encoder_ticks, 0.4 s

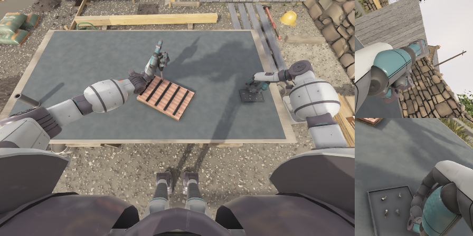R joints 28 45 -7 76 83 -75 -58, 615 -484 15, -12 13 -98, 64 77 2, 0, tips 24 50 133, 28 66 135, 9 56 79. L joints 52 42 -71 88 39 35 109, 684 25 212, -4 -97 25, -100 2 -8, 0, tips 87 -116 98, 31 -49 86, 7 -43 73. Torso joints 533. Base. Head 0 68. Camera 130 0 724, 38 0 -93, 0 -100 0
2368,2562,1971,2910,2994,1192,1389,0,24,50,133,28,66,135,9,56,79,2644,2531,1235,3050,2487,2442,3288,0,87,-116,98,31,-49,86,7,-43,73,533,0,0,2048,2049,2820

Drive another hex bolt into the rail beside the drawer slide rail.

2368,2561,1971,2908,2994,1192,1388,0,25,53,131,28,63,133,9,55,79,2660,2536,1217,3046,2473,2448,3308,0,83,-118,98,32,-50,83,7,-46,70,533,0,0,2048,2049,2820
